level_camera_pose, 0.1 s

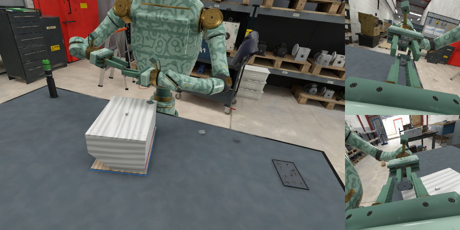R -190 256 818, 95 21 -24, -25 -1 -97, 42. L -174 282 812, -96 1 28, 28 0 96, 16. Base. Camera 574, 5 51 86, 100 -10 0
R452564454595521476475499403042 L456571453404501528528500596016 B500500500

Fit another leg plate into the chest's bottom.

R451564455595520476475499403042 L458570453404501529529500596012
